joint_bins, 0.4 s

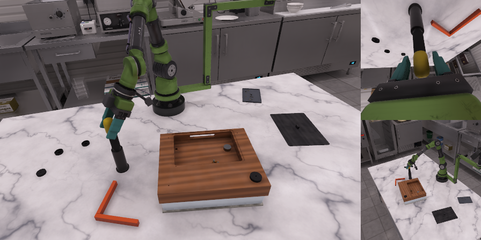R joints 52 11 33 116 142 -49 -84, 363 -251 185, 20 -54 -82, 94 34 0, 58. Camera 941 -127 592, -80 16 -58, 23 97 -5

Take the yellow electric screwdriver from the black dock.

128 128 128 128 128 128 128 0
